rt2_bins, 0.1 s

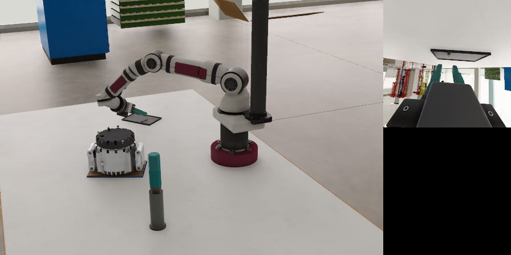R 214 -476 809, -71 -49 -51, 57 -82 0, 26. Camera 748 1583 1561, -32 -87 -36, -93 36 -2

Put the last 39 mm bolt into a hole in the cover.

0 128 128 126 128 128 128 213
